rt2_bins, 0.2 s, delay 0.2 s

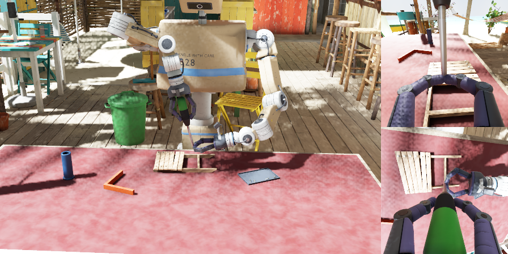R 350 -56 233, 3 24 -97, 1 97 24, 28, tips 0 -22 145, 0 23 146. L 351 -25 96, 0 -97 -24, -100 -1 0, 0, tips 0 6 130, 0 -7 130. Base. Camera 1936 49 828, -93 -5 -37, -5 100 0

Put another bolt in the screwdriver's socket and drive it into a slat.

0 129 126 129 128 128 128 229 128 128 128 128 128 128 128 128 128 128 128 128 242 128 132 128 128 124 128 128 128 128
